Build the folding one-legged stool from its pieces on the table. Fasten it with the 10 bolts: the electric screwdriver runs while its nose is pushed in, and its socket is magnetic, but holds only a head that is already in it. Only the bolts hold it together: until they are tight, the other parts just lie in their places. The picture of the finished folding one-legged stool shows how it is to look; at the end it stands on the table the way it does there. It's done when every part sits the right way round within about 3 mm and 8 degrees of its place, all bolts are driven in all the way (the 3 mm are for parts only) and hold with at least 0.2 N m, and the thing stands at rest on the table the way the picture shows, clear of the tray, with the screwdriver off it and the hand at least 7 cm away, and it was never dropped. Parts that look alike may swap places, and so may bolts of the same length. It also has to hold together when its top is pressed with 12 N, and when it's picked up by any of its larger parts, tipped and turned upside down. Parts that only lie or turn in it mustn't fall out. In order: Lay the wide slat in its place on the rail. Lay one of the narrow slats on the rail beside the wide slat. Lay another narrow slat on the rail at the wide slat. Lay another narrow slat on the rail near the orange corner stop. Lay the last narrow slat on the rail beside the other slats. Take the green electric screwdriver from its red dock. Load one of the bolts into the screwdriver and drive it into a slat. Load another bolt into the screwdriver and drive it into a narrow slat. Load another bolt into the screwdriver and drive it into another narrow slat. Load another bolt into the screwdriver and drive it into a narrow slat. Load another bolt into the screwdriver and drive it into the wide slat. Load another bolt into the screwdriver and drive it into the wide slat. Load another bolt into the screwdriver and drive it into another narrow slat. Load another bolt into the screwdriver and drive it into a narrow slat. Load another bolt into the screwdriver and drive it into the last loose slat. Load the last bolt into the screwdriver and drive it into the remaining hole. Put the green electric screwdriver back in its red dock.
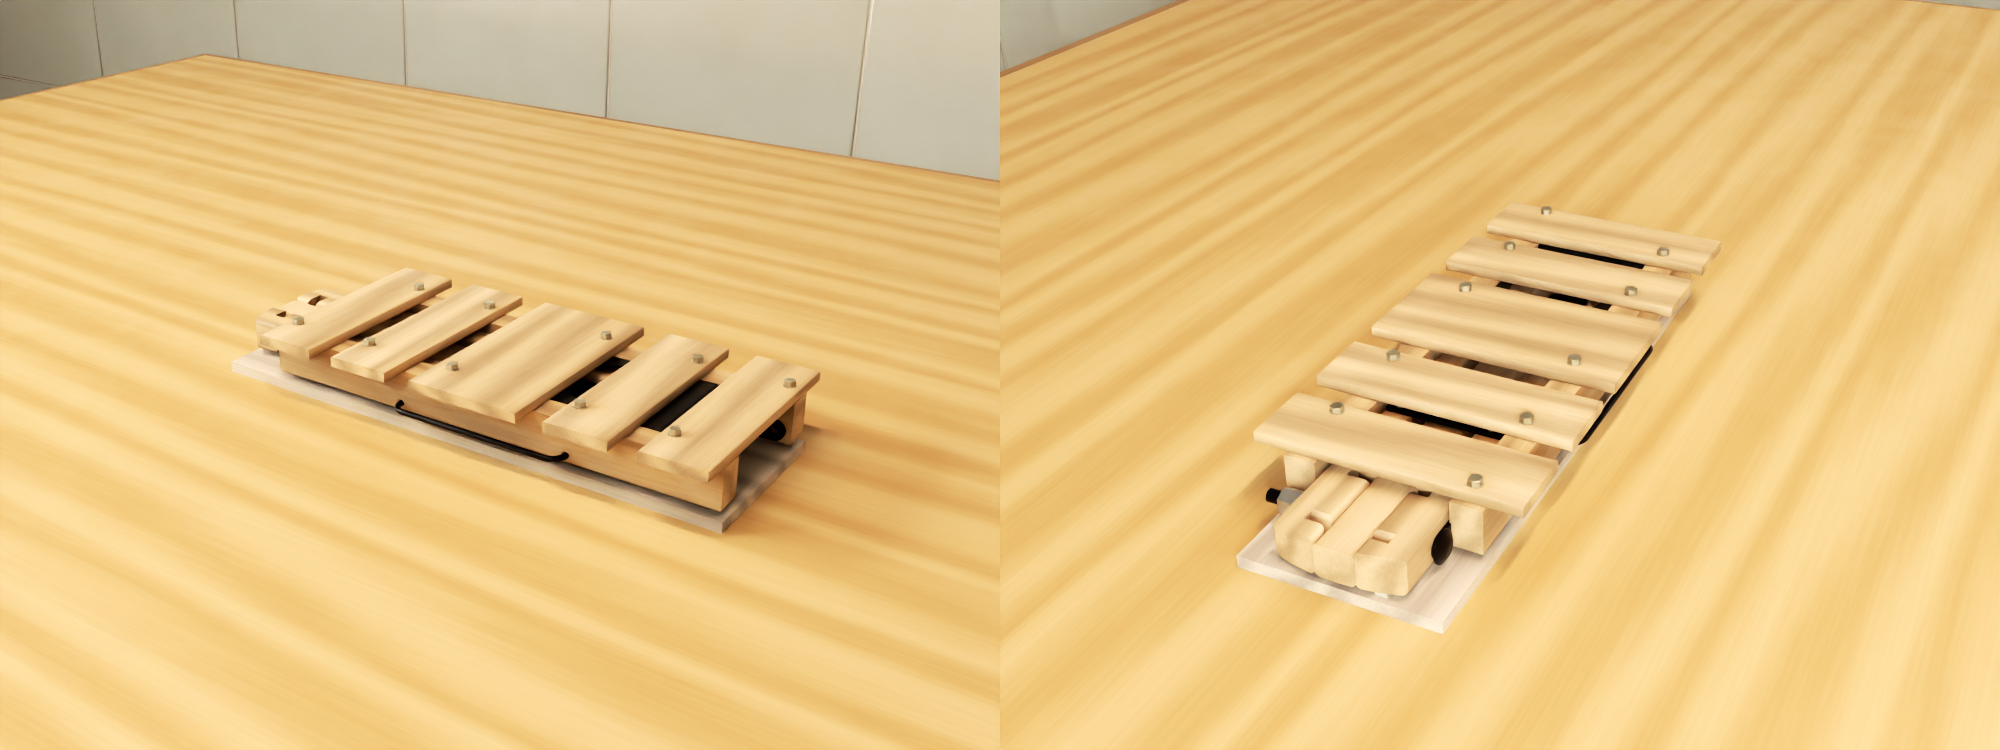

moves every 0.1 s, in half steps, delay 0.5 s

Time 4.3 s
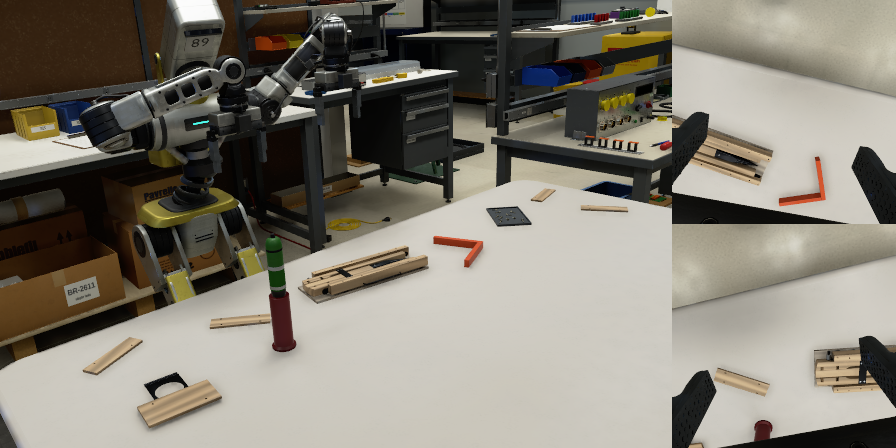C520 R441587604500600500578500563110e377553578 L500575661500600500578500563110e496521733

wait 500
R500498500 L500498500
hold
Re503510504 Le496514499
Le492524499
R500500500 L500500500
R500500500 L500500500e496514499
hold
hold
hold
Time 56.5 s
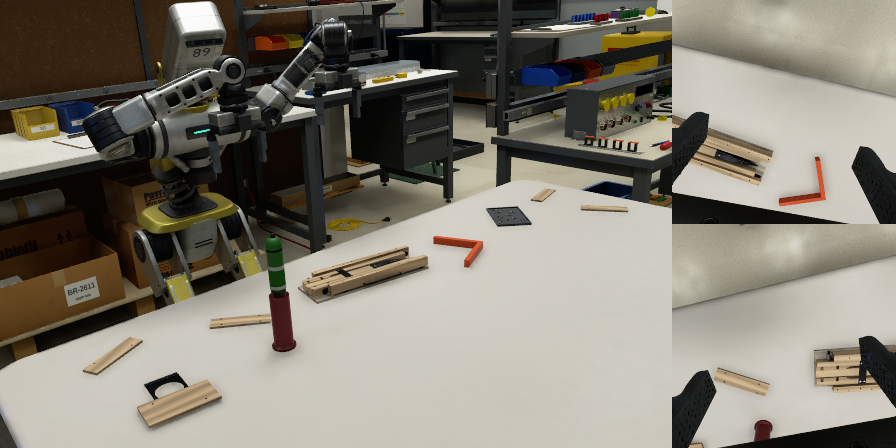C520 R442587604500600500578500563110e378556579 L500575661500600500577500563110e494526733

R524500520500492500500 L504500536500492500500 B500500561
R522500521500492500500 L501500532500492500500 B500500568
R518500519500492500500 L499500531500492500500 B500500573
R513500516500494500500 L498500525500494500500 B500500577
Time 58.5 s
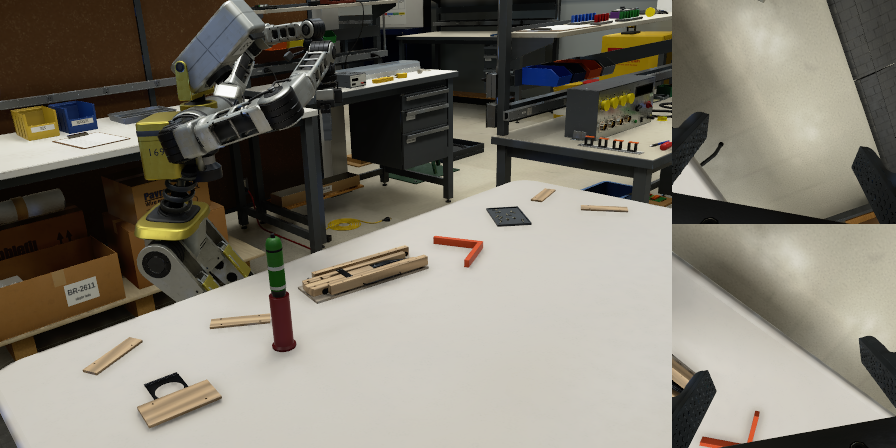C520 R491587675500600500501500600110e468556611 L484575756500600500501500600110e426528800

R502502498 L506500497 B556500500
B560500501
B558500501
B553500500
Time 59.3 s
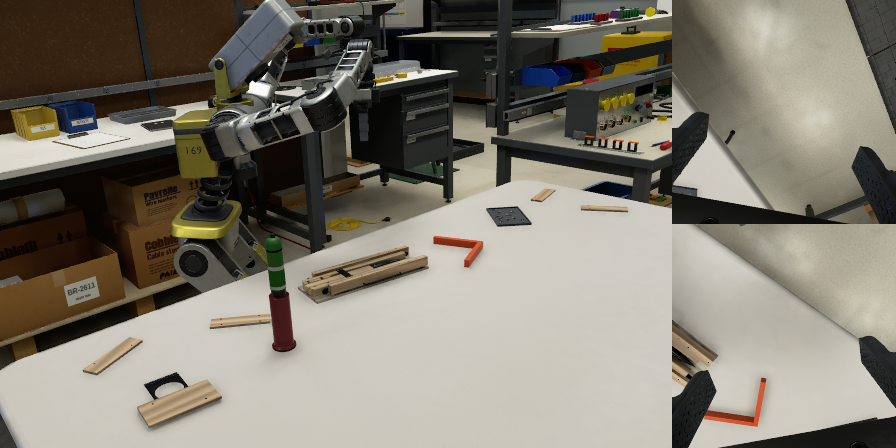C520 R525587667500600500506500600110e498557604 L522575749500600500505500600110e462525793

R495498493500502498500 L501498494 B502500488
R495500483500506500500 L511500482500506500500 B506500477
R495500472500508500500 L518502473500508500500 B510500466
R492500467500508500500 L519500466500510500500 B514499455
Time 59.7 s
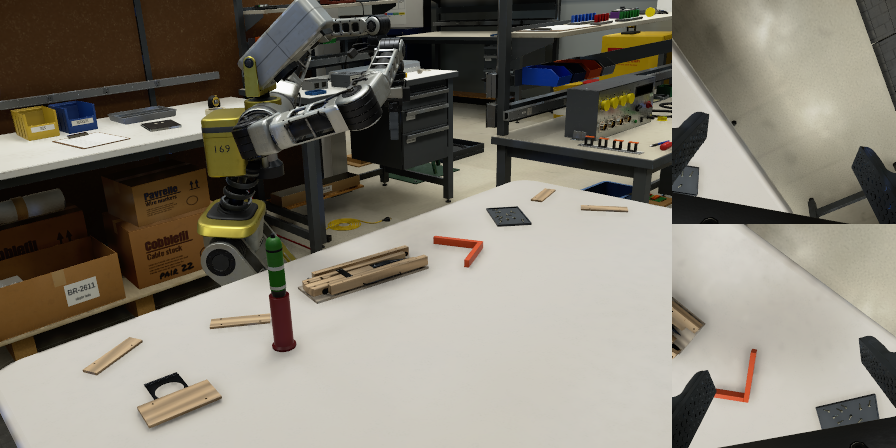C520 R536587667500600500506500600110e512557603 L533575748500600500505500600110e476525793

R488500468500510500500 L516500465500510500500 B516499445
R489502469500510500500 L514500465500508500500 B519499438
R488500476500508500500 L511500470500508500500 B520499431
R488498480500506500500 L508500476500508498500 B522499426
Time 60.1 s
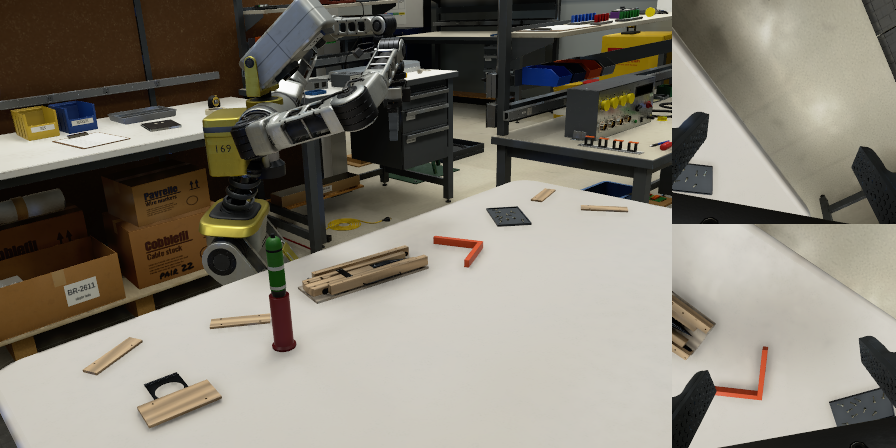C520 R535587658500600500515500599110e507557596 L540575739500600500515500599110e487524787

R489500482500506500500 L504500479500506498500 B523498422
R492500487 L503498483500504500500 B524498420
R492500491500504502500 L502500487 B523498420
L499500494500502500500 B523499421
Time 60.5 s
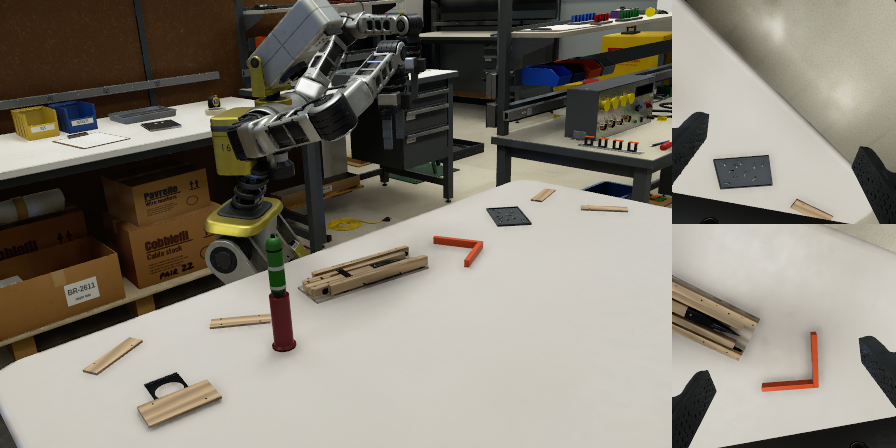C520 R532587634501600500539500592110e493558579 L557575711499600500539501592110e514522769

R500500502500500500500e496494501 L498500500 B522499424
R505500505 L501500506500498500500 B521499429
R507500505500496500500 L502500512500496500500 B519498435
R512500508500494500500 L503498518500496500500 B517499442
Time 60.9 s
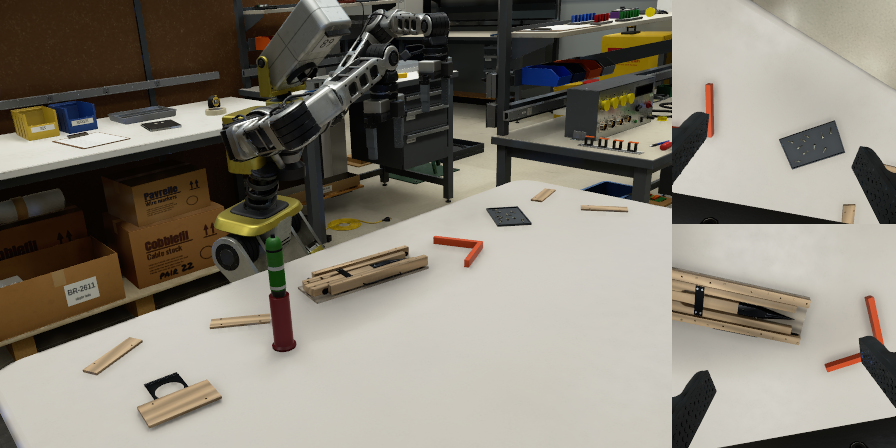C520 R524587609500600500562500578110e473558565 L569575677499600500562500579110e542522744

R516500509500494500500 L504500522500494500500 B514499451
R522500512500494500500 L507500527498492500500 B511500461
R525500516500492500500 L508500533498492500500 B508500471
R527500516500490500500 L510500537500492500500 B505500482
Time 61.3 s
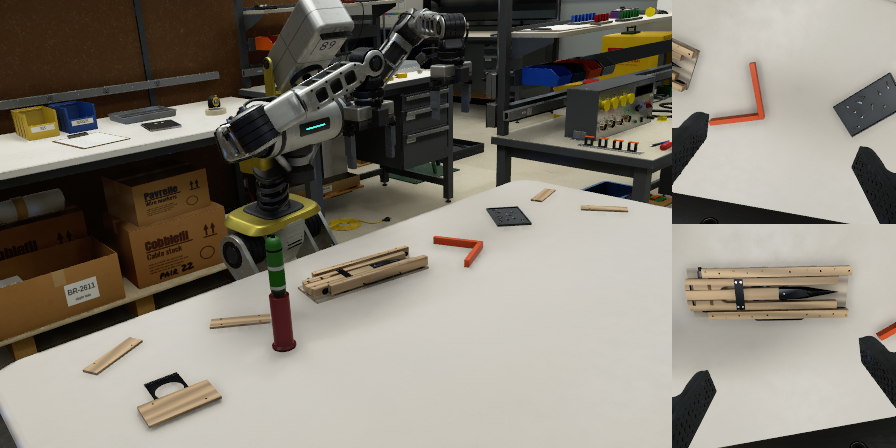C520 R514587589500600500578500563110e455557559 L572575646499600500578500563110e560522720

R531500517500490500500 L512500536500490500500
R529500515500492500500 L510500535500490500500
R523500514498492500500 L509500529500492500500
R514500508 L505500517
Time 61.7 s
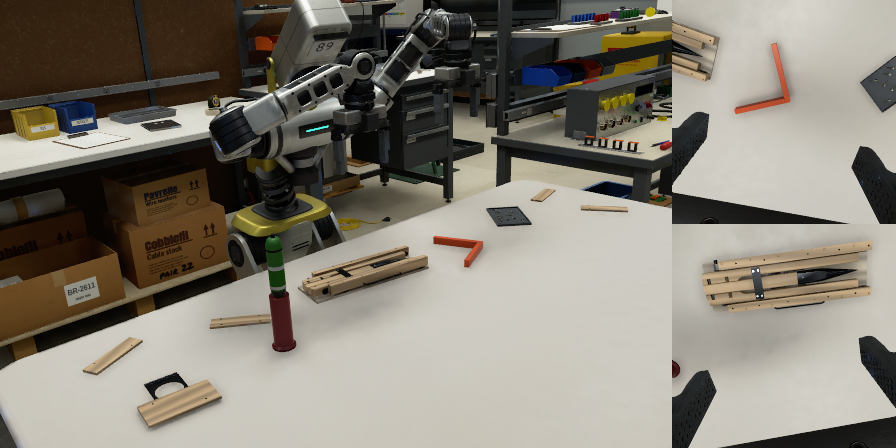C520 R512587584500600500581500558110e448557559 L573575638499600500581501559110e568523710

hold
hold
R500500500 L500500502
L500500502500498500500
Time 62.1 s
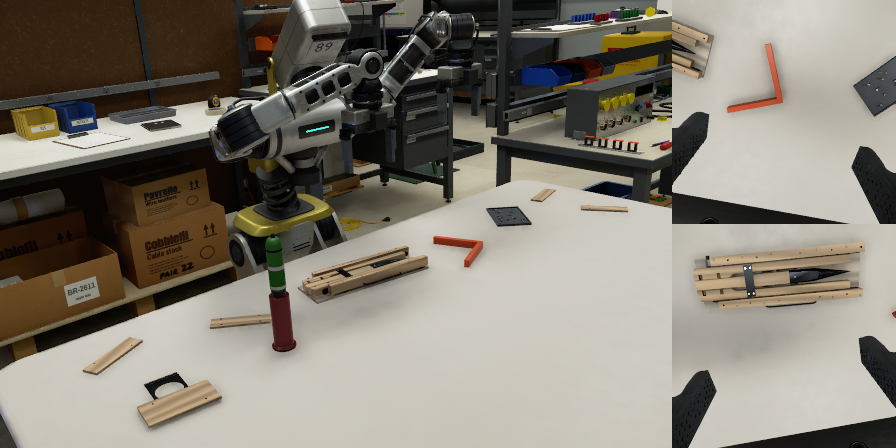C520 R517587586500600500577500563110e454557560 L575575643499600499578501563110e569525715

hold
hold
L500500500
hold
hold
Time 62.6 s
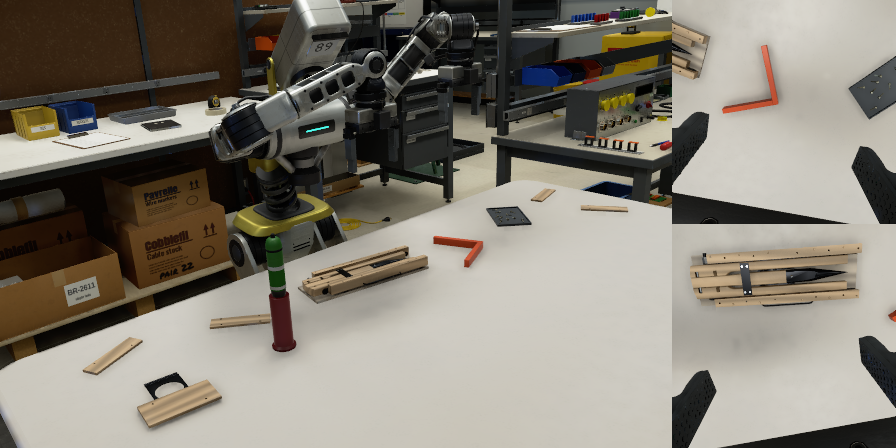C520 R517587586500600500578500563110e454556561 L575575644499600500577501564110e569526716

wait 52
R491502497500502500474
R473510495500508498500e466492492
R450518490500516498500e435482489
R424522485498524498500e409480489
R412526483500528498500
R408530481499530496500
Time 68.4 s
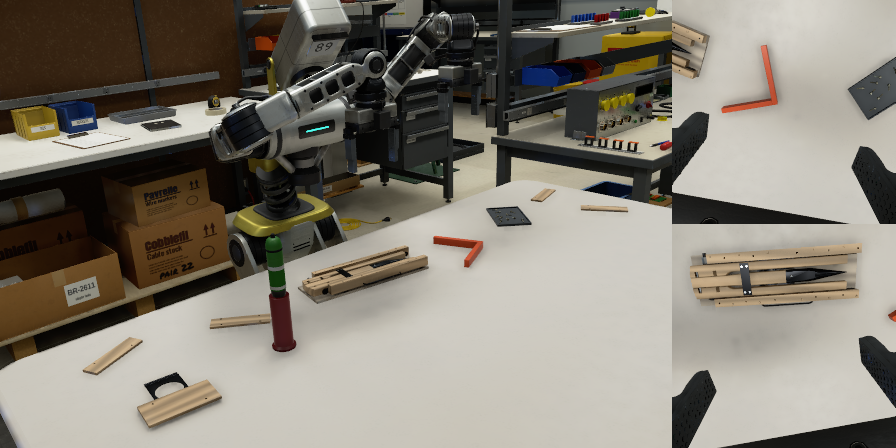C520 R517587586500600499578500563105e454557560 L575575644499600500577501564110e569526716

R409534477499532496500
R408534473500532498500e393526504
R407532469500532498500
R409532465498532498500
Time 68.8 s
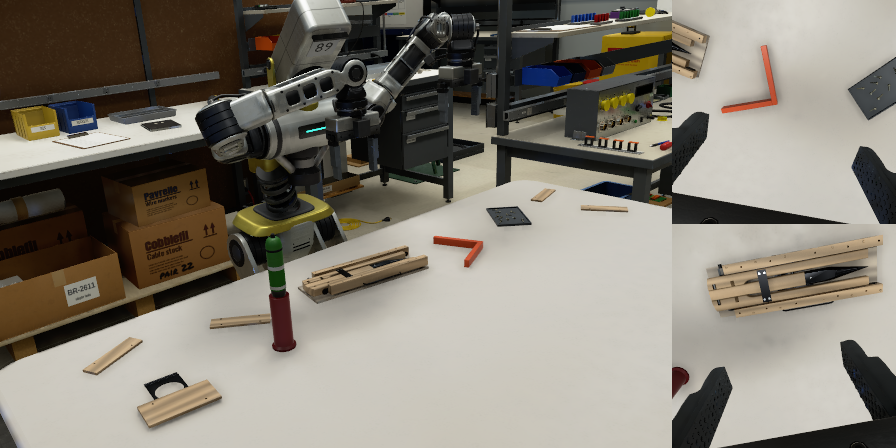C520 R500593583502600499588499547084e436554558 L575575644499600500577501564110e569526716

R410534459498532498500
R411534454498532498500
R416536448497532496500
R423536440497532496500
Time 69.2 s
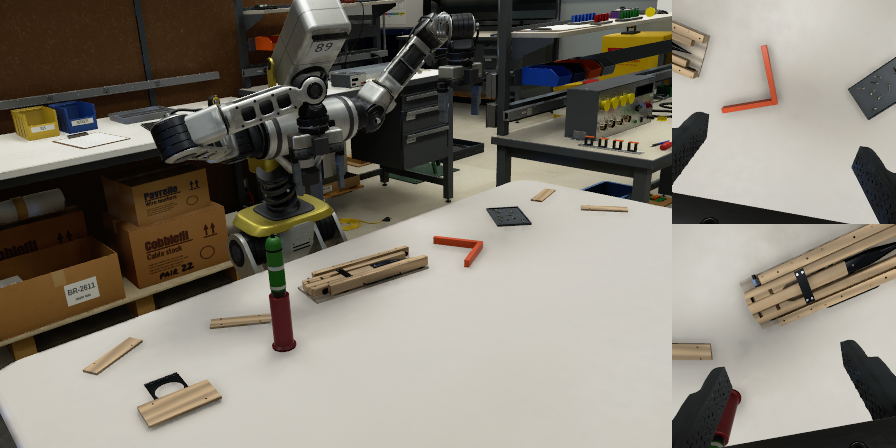C520 R480600577505600497597496525084e413561559 L575575644499600500577501564110e569526716

R428538433498532498500
R433538426498530500500
R438538421496530501500
R440538421494530501500
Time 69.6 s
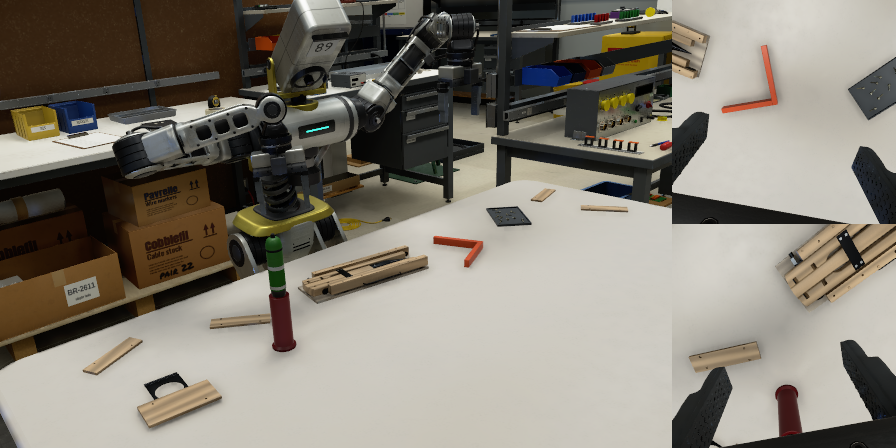C520 R462608567506600494600494501084e391570567 L575575644499600500577501564110e569526716

R438538423492528503500
R436536422489526508500
R439536419488526510500
R445536416488528512500
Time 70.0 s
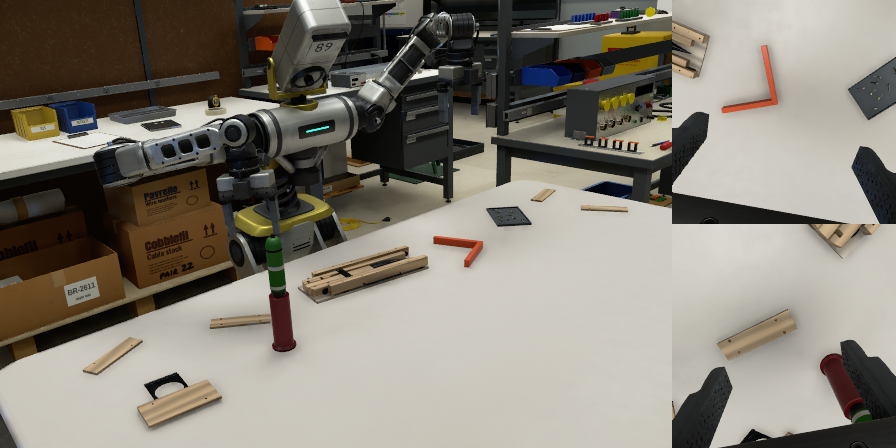C520 R449615553505599492598493482084e379576577 L575575644499600500577501564110e569526716

R456536412486528513500
R466532408486526513500
R475530403486526513500
R485530401486528513500
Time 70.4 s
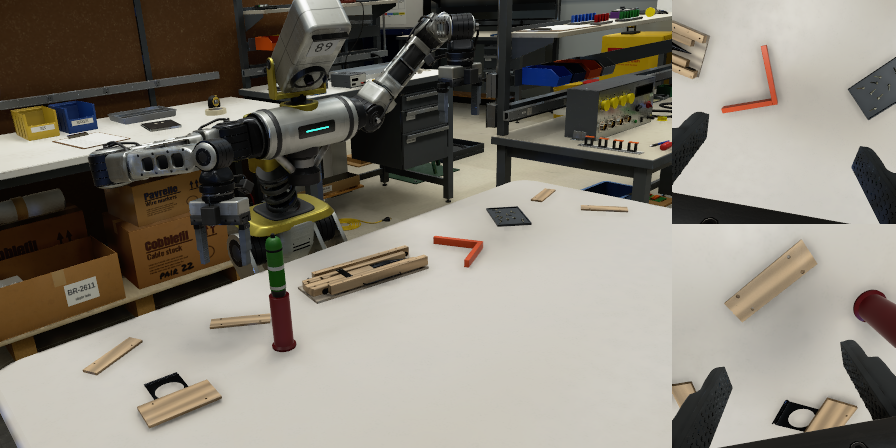C520 R435623536498599485593496463084e375577581 L575575644499600500577501564110e569526716

R491530400486528513500e558496449
R497528399486526513500
R499528399486526513500
R501530400486526513500
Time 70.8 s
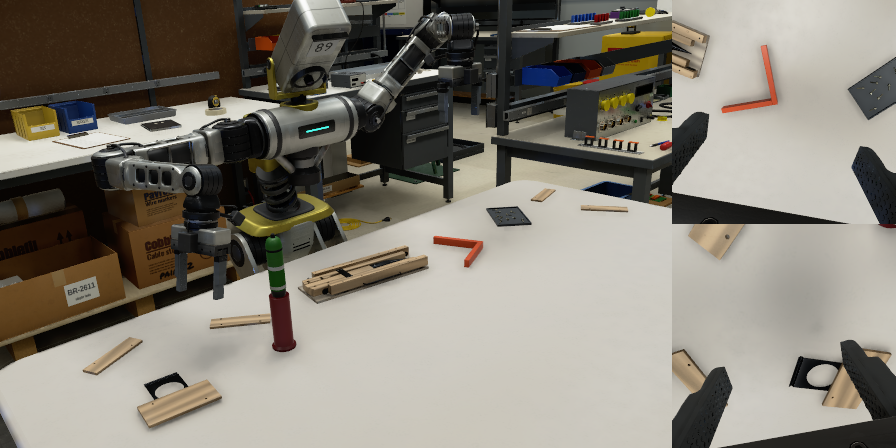C520 R426631515484596477582500443084e380577576 L575575644499600500577501564110e569526716

R504530404486524511500e595510453
R505534414488520510500 Le498506498
R507536426489518508500
R506540452493512505500
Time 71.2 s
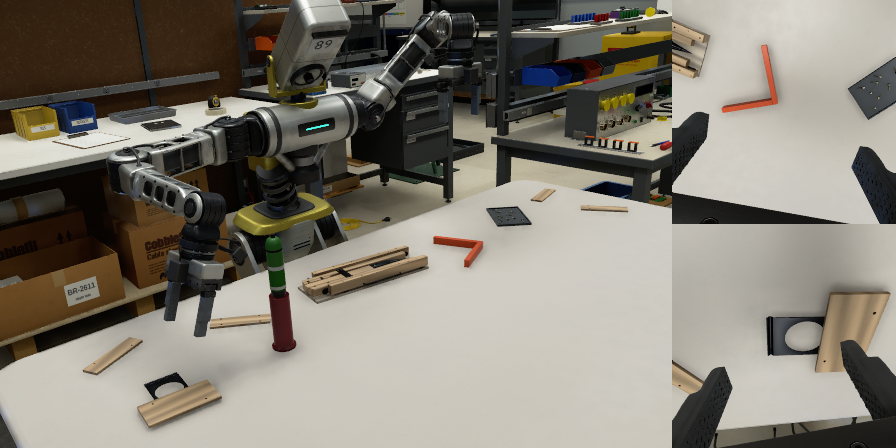C520 R424637494470592474569502427084e393578565 L575575644499600500577501564110e570525716

R506536477
R507524491
hold
hold
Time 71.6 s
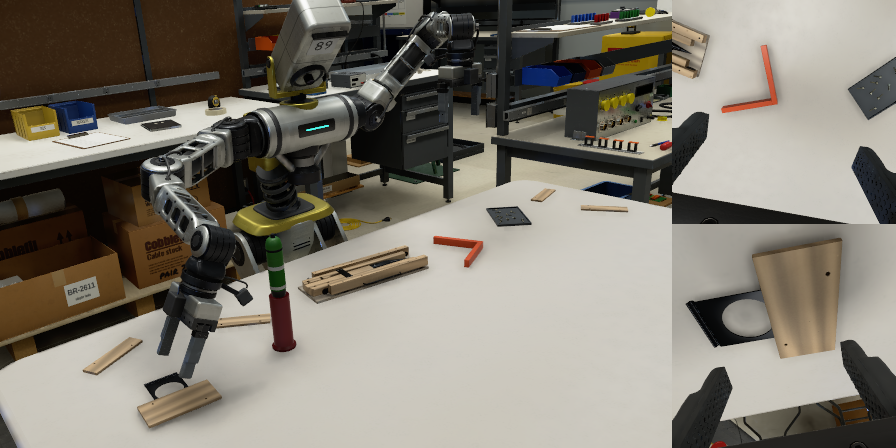C520 R423645477459587473557501418084e414582557 L575575644499600500577501564110e569526716

hold
hold
hold
hold
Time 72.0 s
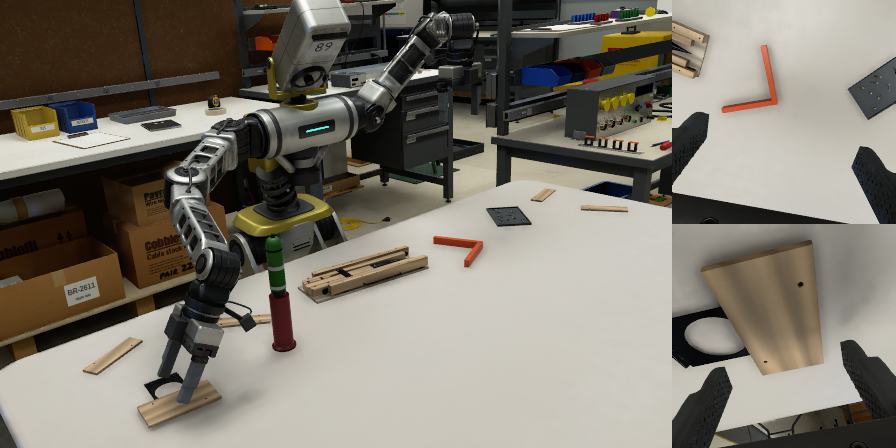C520 R424649475458587472556500417084e421586556 L575575644499600500577501564110e569526716

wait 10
R500506502
R500516502
R500524502498500500500
R502524502
R500520500
R500516498
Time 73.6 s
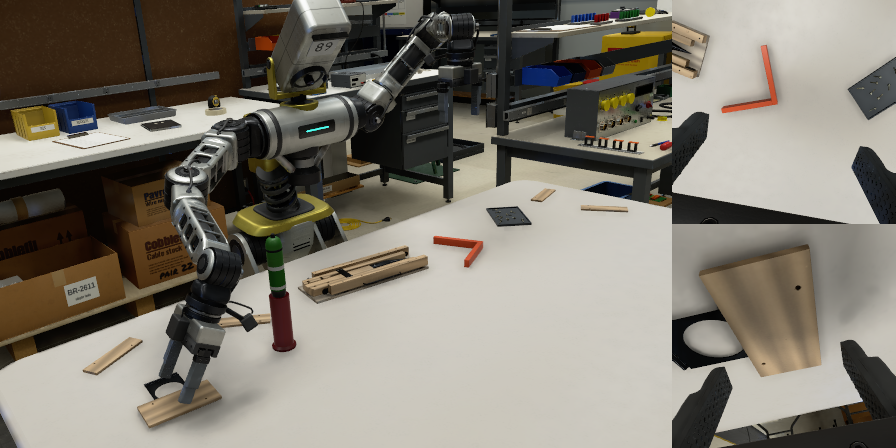C520 R424650475459587472556500417084e420586556 L575575644499600500577501564110e569526716

R500510498
hold
hold
R500500500500500500460
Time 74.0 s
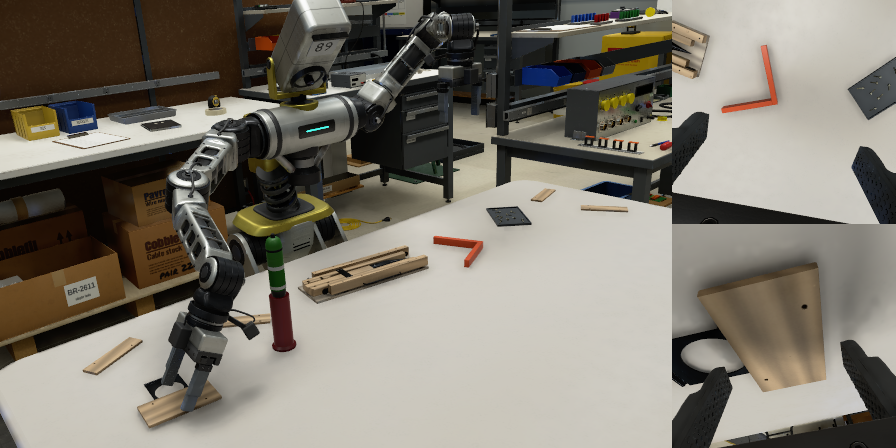C520 R424654475458586471556499417084e421588556 L575575644499600500577501564110e569526716

R500500500500500500460
R500500500500500500460
R500500500500500500490
R500500500500500500490
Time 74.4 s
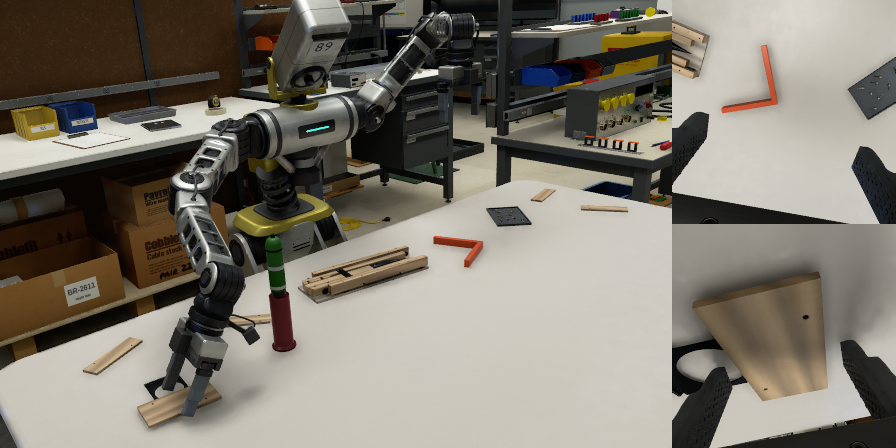C520 R424655475459586471556499417084e422589556 L575575644499600500577501564110e569526716

R500500500500500500490
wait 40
L500500500500500500460
R501486504 L510508508500498498460
R497466507500502500500 L524520520497496496460
R491458530500508500500 L543532537495494495478
R486468561500516500500e429466512 L557542549495490493500
R478480587500522500500 L566548556494488491500
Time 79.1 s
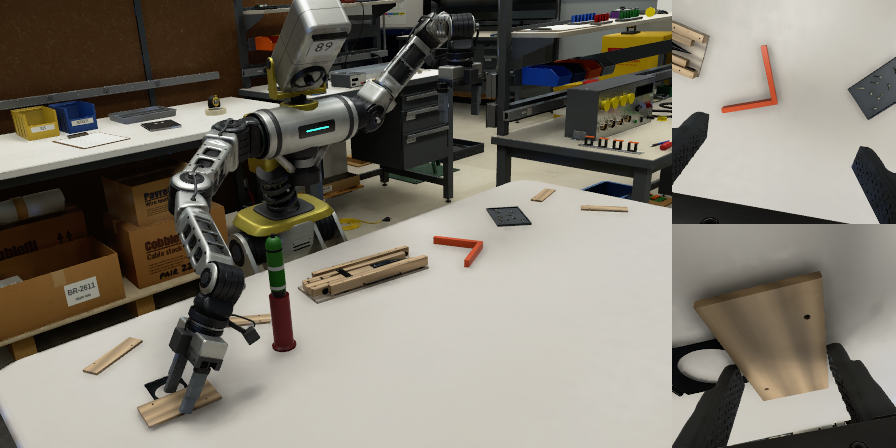C520 R424655475459586471556499417064e422589556 L575575644499600500577501564108e569526716

R473488602502524500500 L571550557494488491500
R472490606502526500500 L571550559494490491500
R474492606502528500500 L571550561494488489500
R478494605502528500500 L571550561494488489500
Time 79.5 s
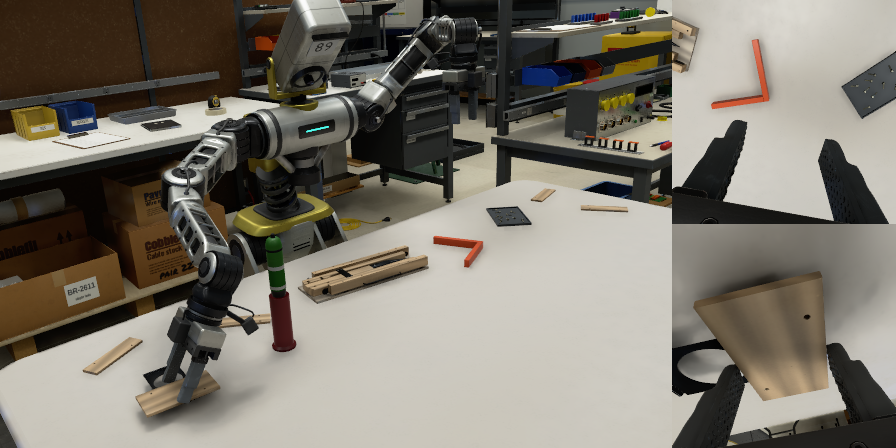C520 R423649482457586473551499414064e412583557 L584581651503600497574500567055e572532724

R482496607502526500500 L571552559494488489500
R486496608502528502500 L574552552494488489500
R490496609500528502500 L579552547496488489500
R500496608500528500500 L582552541496488490500e516652487
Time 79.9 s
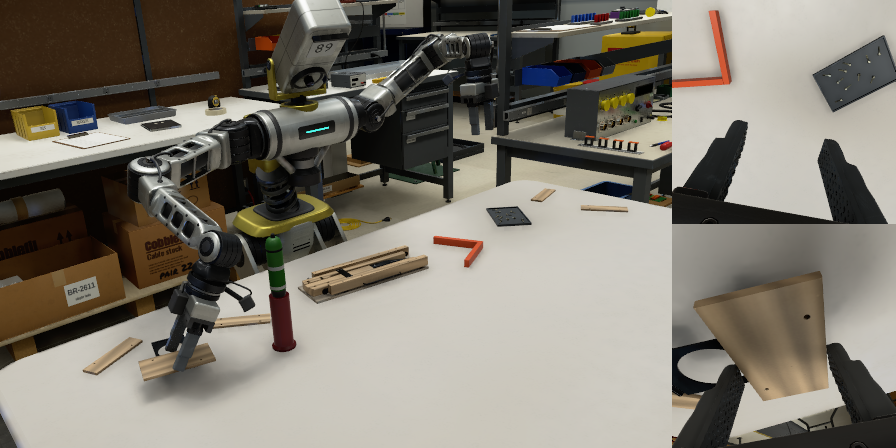C520 R418646503453586481535499406064e395580564 L599592663510599493568499574055e575548737

R510496606502530500500 L582554539494488491500
R522494604502530500500 L582554539496486489500e492580491
R530494604502530500500 L586554538496486489500
R538494601502528500500 L589552533494486489500
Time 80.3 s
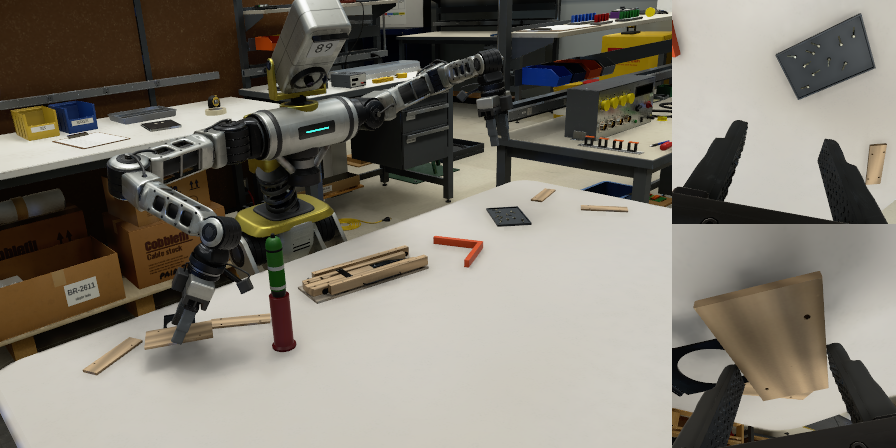C520 R415645523451586490519499402064e385580571 L612601673517598489562498579055e578574743

R545496598502528500500 L590552529494488489500
R555494594502528500500 L593552523494488489500
R560492591500528500500 L594552518494488489500
R568492586502528502500 L596552516494486489500
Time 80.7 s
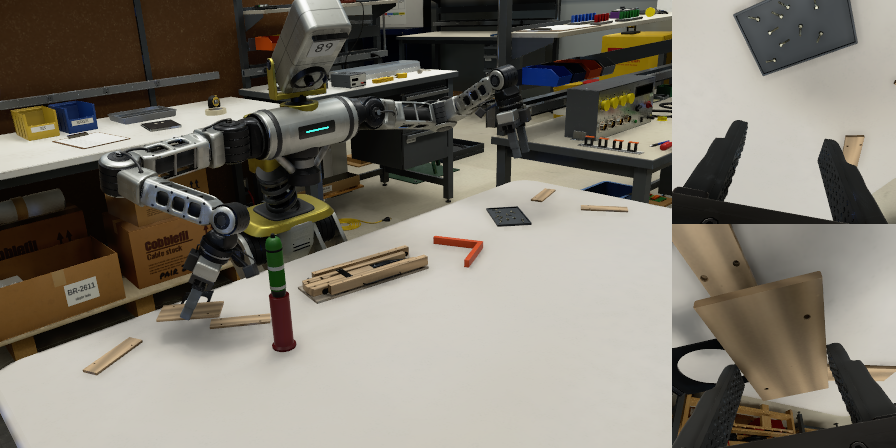C520 R419644548450587501495499400064e382579574 L632614682526596487553497585055e578594740

R572492579502528500500e560504459 L596552516494488489500
R577492572502528500500 L596550516494488489500
R583492569500528500500 L596550518494488489500
R590494562502528500500 L590550517494488489500
